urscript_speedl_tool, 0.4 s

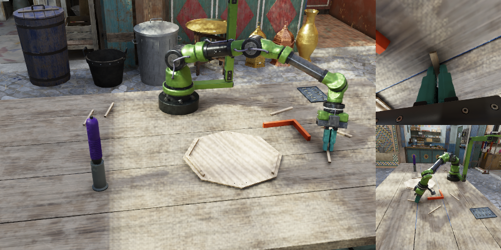R 488 746 1152, -7 94 -34, 98 0 -19, 8. Camera 1527, 0 50 87, 100 -1 0

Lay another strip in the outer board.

speedl(in_tool([-0.013, -0.022, -0.094, -0.19, 0.10, -0.11]), a=5)
rq_move(255)
